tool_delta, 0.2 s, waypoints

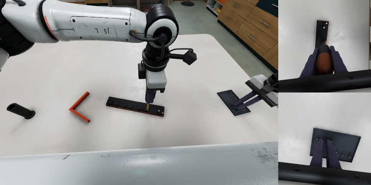R 523 494 250, 0 100 0, -28 0 96, 10. L 43 361 225, 0 100 0, 5 0 -100, 32. Base. Camera 523, 0 83 56, 100 0 0

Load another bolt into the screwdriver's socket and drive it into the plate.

R499499506500500501501 L500500501500500500490 B500500500
